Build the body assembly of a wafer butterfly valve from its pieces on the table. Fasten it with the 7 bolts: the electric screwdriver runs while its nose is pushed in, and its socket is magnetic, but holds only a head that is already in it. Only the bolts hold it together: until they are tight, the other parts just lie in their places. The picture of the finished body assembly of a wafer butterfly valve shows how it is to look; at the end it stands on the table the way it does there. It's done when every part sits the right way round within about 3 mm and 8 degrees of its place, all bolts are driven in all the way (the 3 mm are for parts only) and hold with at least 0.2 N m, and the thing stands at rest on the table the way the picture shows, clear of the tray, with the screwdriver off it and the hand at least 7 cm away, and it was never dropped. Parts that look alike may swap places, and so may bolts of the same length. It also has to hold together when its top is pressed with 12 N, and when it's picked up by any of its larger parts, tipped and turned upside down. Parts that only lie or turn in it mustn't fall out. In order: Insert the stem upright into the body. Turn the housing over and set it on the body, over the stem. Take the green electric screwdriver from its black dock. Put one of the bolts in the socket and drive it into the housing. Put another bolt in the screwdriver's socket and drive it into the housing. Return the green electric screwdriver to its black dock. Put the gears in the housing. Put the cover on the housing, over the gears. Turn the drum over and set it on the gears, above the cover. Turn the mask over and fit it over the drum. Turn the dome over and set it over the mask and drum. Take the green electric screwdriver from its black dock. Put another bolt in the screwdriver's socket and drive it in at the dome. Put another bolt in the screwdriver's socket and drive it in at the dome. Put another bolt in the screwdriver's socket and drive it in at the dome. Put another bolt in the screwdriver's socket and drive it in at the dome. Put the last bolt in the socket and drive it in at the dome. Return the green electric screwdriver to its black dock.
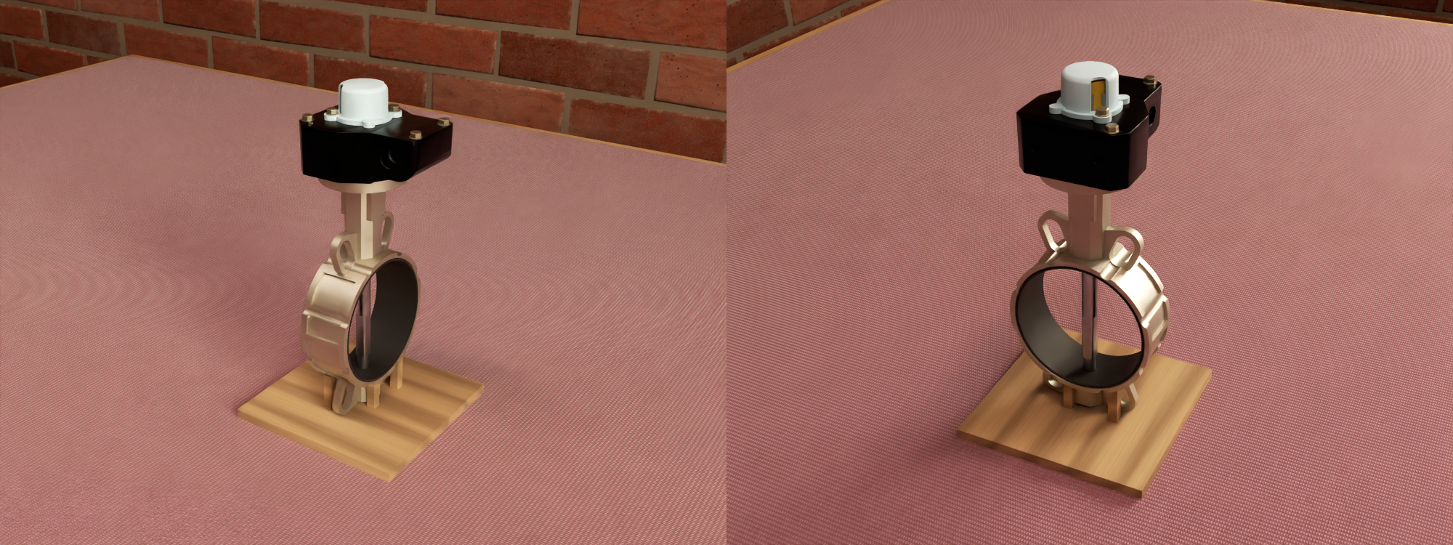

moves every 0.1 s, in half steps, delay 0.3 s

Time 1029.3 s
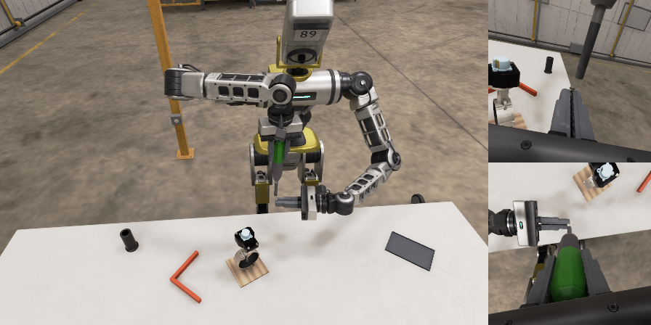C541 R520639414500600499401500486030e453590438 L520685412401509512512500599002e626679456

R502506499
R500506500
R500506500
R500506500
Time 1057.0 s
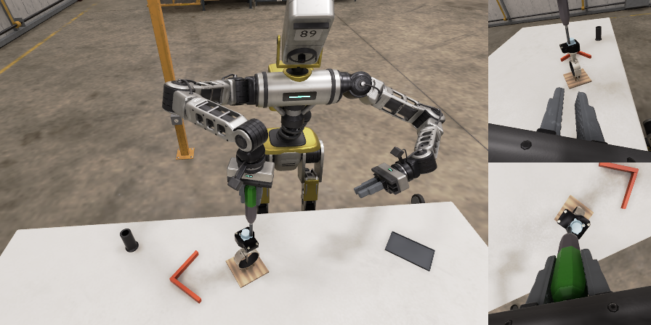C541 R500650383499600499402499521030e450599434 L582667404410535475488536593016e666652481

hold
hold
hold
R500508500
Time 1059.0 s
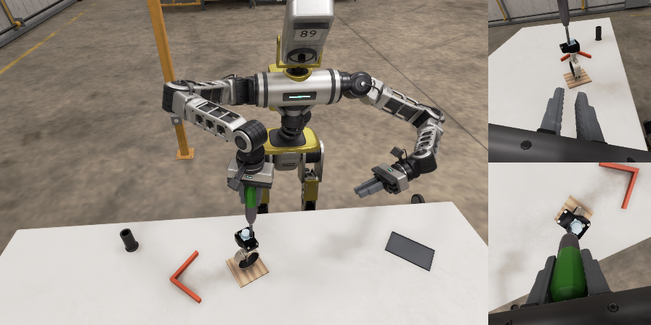C541 R500651382499600499402499521030e450599434 L582667404410535475488536593016e666652481

hold
R500508500
hold
hold
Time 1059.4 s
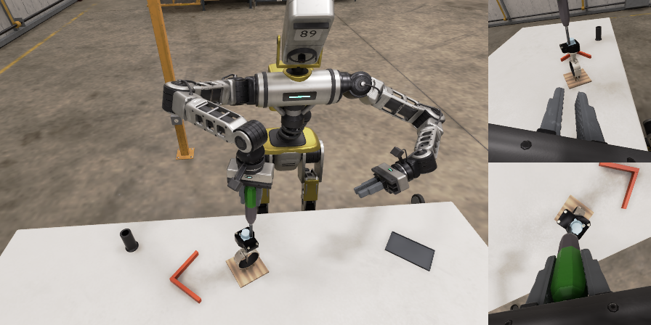C541 R500651382499600499402499521030e450599434 L582667404410535475488536593016e666652481

hold
hold
hold
R502508499
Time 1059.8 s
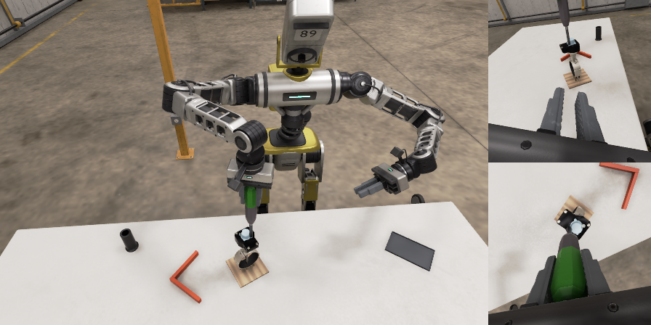C541 R500651382499600499402499520030e450599434 L582667404410535475488536593016e666652481

hold
hold
R500508500
hold
R500510500
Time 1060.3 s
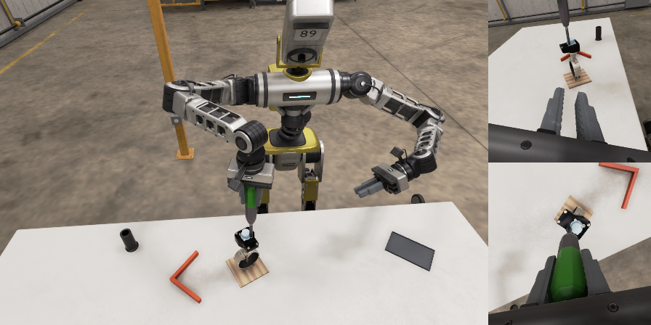C541 R500651382499600499402499520030e450599434 L582667404410535475488536593016e666652481

hold
hold
hold
hold
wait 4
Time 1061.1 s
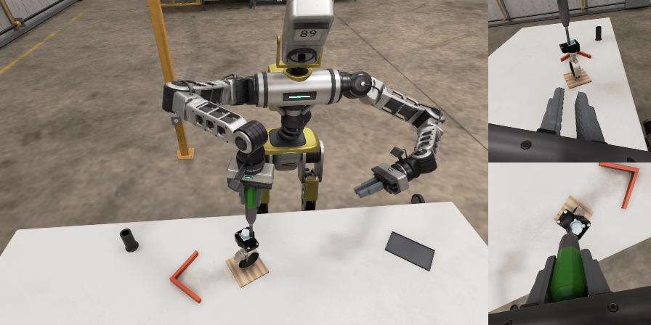C541 R500651382499600499402499521030e450599434 L582667404410535475488536593016e666652481

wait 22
R500504500
R500498500
R500488500
R500480500
R500464500
R497458502
R485460504500504500500
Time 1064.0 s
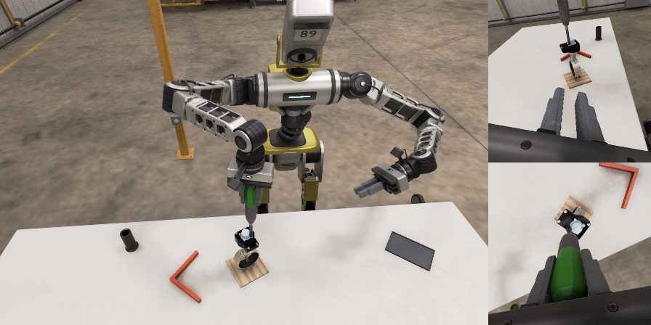C541 R500651382499600499402499521030e450599434 L582667404410535475488536593016e666652481

R472468506500508500500
R453480510500514500500
R435494513500518500500
R418508516500520500500
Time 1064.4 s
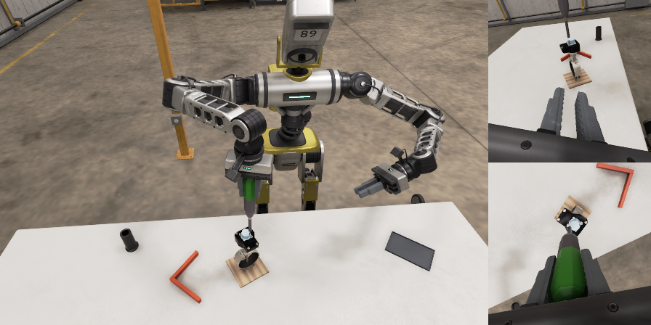C541 R499643383499600499402499522030e450596436 L582667404410535475488536593016e666652481

R409518518500524500500e443514544
R404522519500526500500
R407522519500524500500
R407524519500524500500
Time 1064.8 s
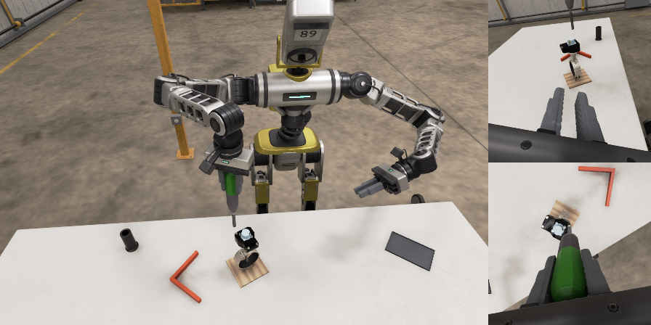C541 R485642385500600499406500534030e441597442 L582667404410535475488536593016e666652481

R408524521501526502500
R408524521501526502500
R408524521500524500500
R408524521500524500500
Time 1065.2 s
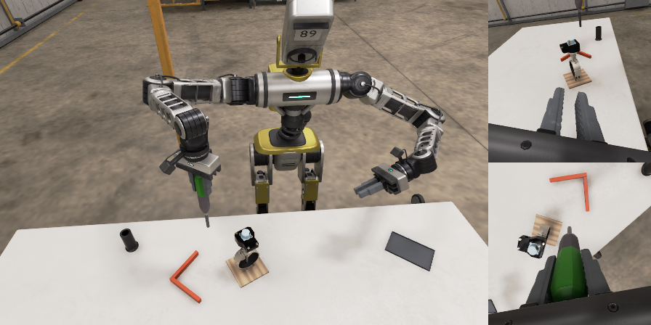C541 R461648390500600499415500553030e427604455 L582667404410535475488536593016e666652481

R407522519500526500500
R407522519500526500500
R409522518500524500500
R410524520500524500500
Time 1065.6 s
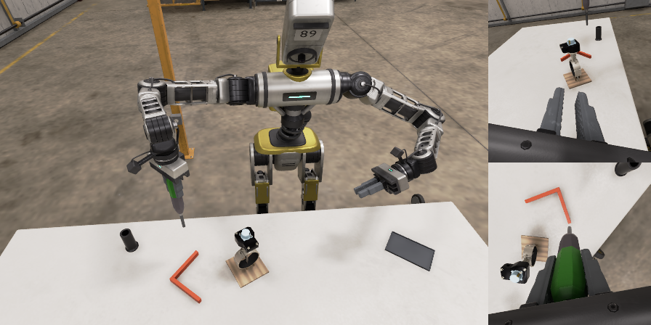C541 R443653394499600499426500567030e422609462 L582667404410535475488536593016e666652481

R407524519501524502500e489512526
R406524517501524502500
R406524517500526500500
R407524519498526501500
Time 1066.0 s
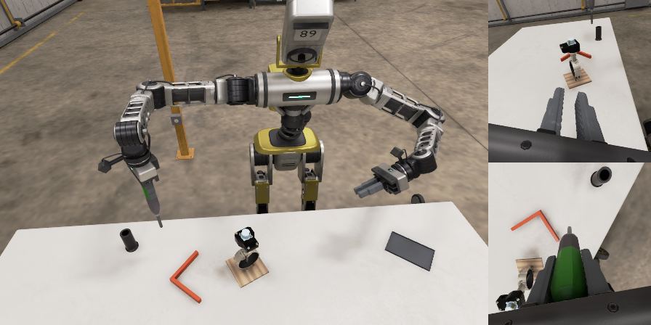C541 R420659399500600500442500581030e417615470 L582667404410535475488536593016e666651481

R412522518498524501500
R425522516500520500500
R441524511501516502500
R460524507500510503500
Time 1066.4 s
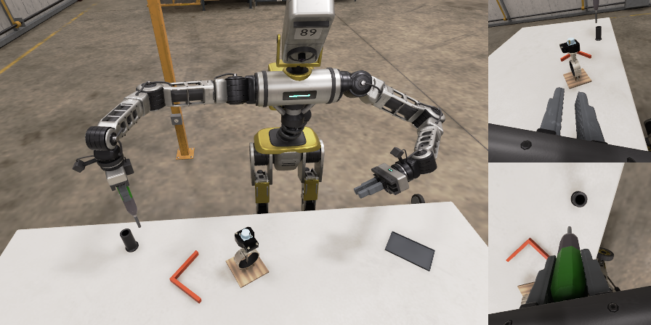C541 R399665403500600500458500591030e417617472 L582667404410535475488536593016e666651481

R478524504500506500500
R490522503
R497516500
R500506500
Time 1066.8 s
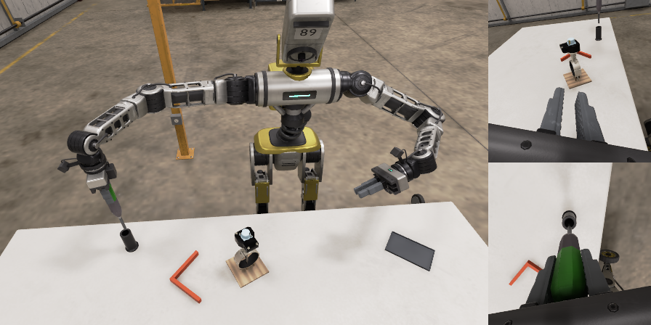C541 R388670405499600500468500595030e417618471 L582667404410535475488536593016e666651481

hold
hold
hold
hold
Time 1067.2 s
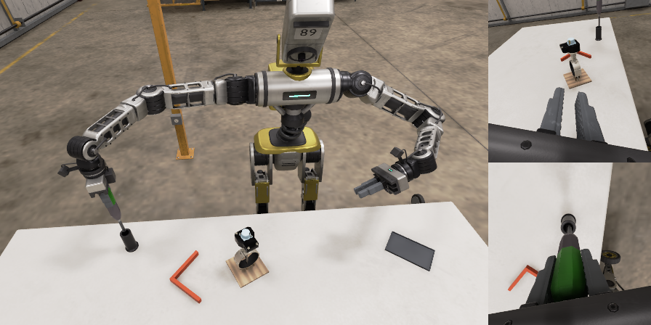C541 R387674405500600500469500595030e417619471 L582667404410535475488536593016e666651481

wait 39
R502502499
R503512498
R502522496
R502532496
R502542499
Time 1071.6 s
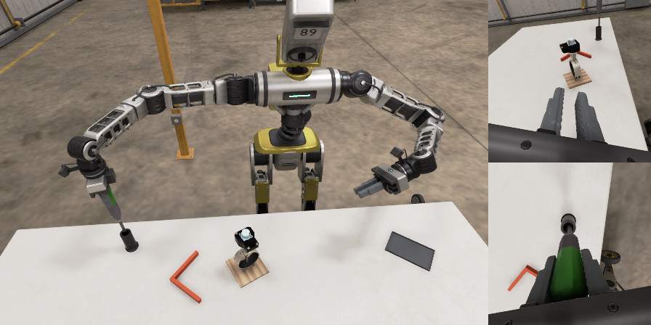C541 R387675405500600500469500595030e417619471 L582667404410535475488536593016e666651481

R501548502
R500548500
R500544500
R500536500
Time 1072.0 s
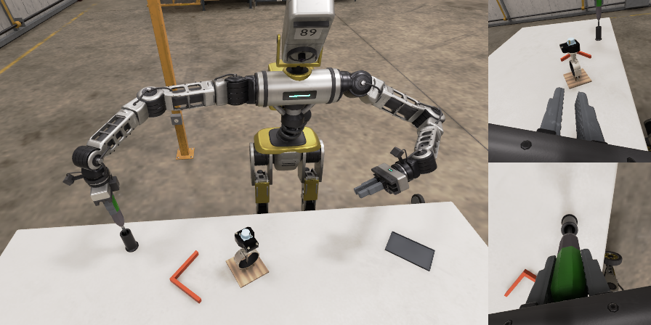C541 R387684405500600500469500595030e417620470 L582667404410535475488536593016e666651481

R500528500
R500520500
R502514499
R502510499
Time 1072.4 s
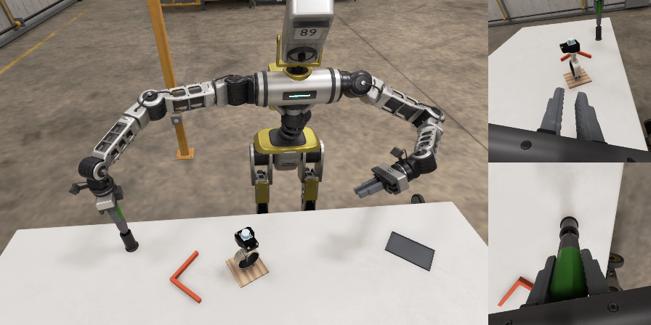C541 R387693405500600500469500595030e418623468 L582667404410535475488536593016e666651481

R503508500
R503506500
hold
hold
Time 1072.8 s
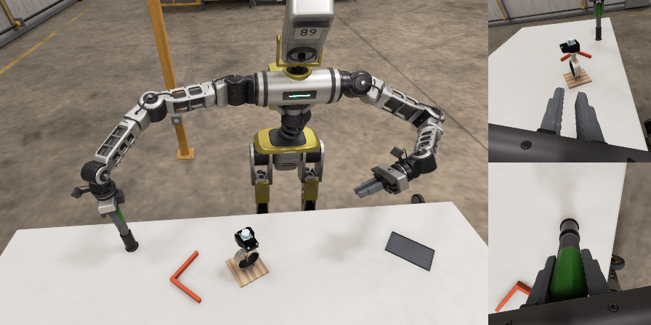C541 R387697405499600500469499595030e418624467 L582667404410535475488536593016e666651481

hold
R503504500499500498500
hold
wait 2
R502506499500500497516
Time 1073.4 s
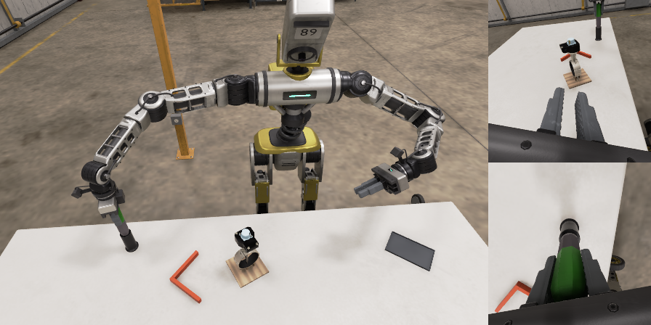C541 R387697405499600500469499595030e418624467 L582667404410535475488536593016e666651481

hold
hold
hold
hold
R500486500
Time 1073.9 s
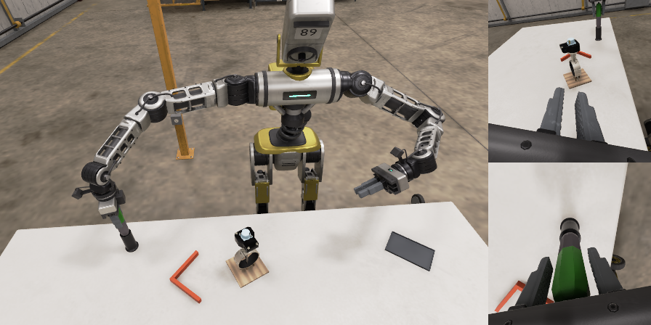C541 R387698404500600500469499595046e418624467 L582667404410535475488536593016e666651481

R500468500500500500505
R501448502
R500436500500500500508
R502432499
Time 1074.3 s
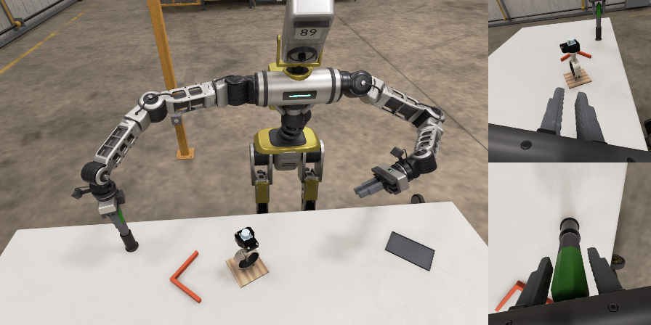C541 R387696405500600500469500595046e418624467 L582667404410535475488536593016e666651481

R500432500
R498440501
R500450500
R500468500
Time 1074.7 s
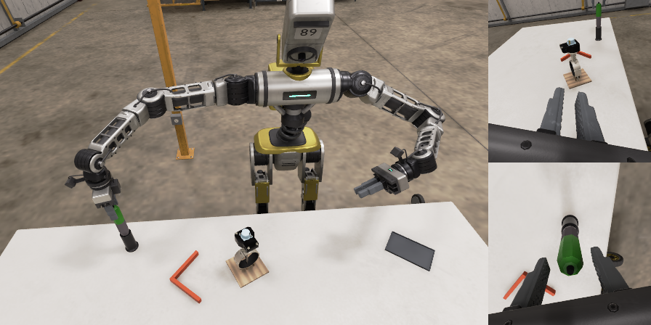C541 R388683405500600500469500595054e417621470 L582667404410535475488536593016e666651481

R500488500500500500505
hold
R500500500500500500496
hold
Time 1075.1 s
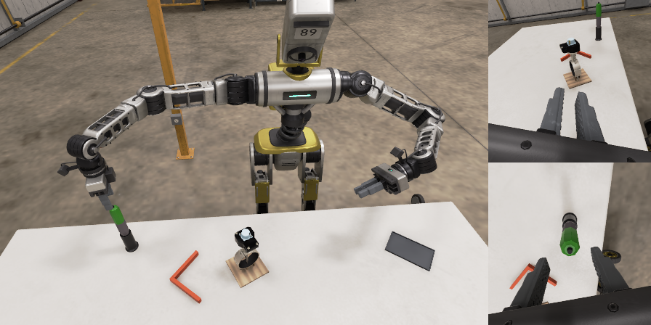C541 R387672405500600500469500595054e417619470 L582667404410535475488536593016e666651481

hold
hold
hold
hold
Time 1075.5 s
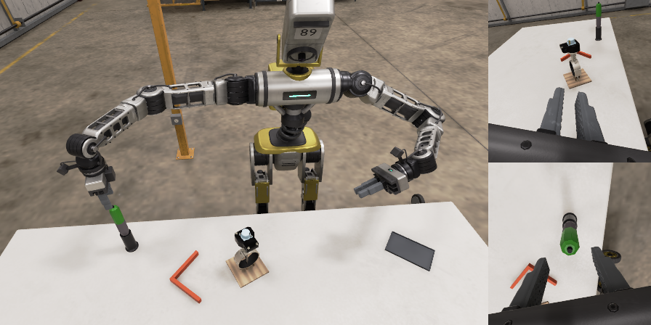C541 R387672405500600500469500595056e417619470 L582667404410535475488536593016e666651481

hold
hold
hold
hold
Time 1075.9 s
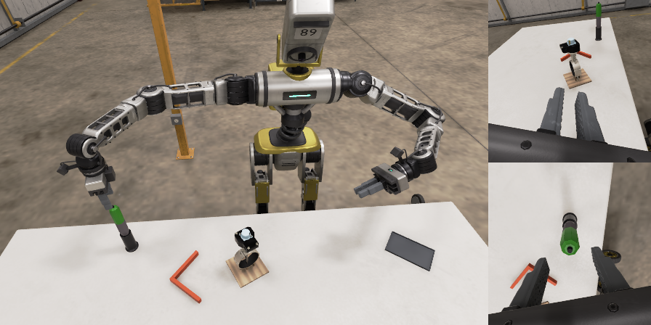C541 R387672405500600500469500595056e417619470 L582667404410535475488536593016e666651481

hold
hold
hold
hold
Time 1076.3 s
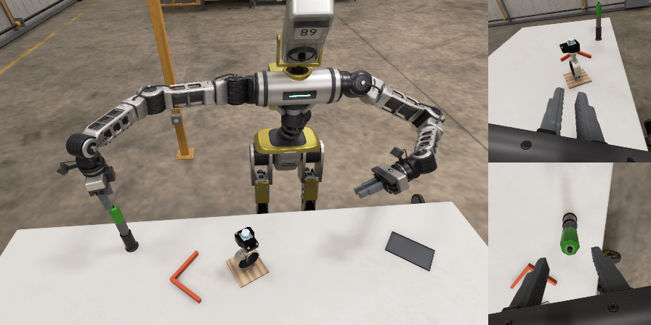C541 R387672405500600500469500595056e417619470 L582667404410535475488536593016e666651481

done
